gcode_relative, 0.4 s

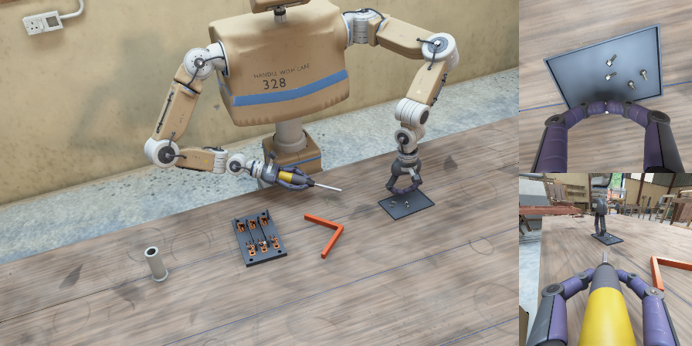R 255 -38 63, 50 83 -25, 86 -51 1, 26, tips 0 -22 145, 0 21 146. L 391 248 13, -1 0 -100, -14 -99 0, 0, tips 0 8 130, 0 -6 129. Base. Camera 1372 -416 1025, -78 16 -61, 29 95 -12

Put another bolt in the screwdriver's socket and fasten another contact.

T1 G91 G1 X0.1 Y-0.4 Z0.0 A0.0 B0.0 C0.0 S10.9
T2 G91 G1 X-26.8 Y-76.7 Z1.6 A0.3 B-0.5 C37.6 S0.2
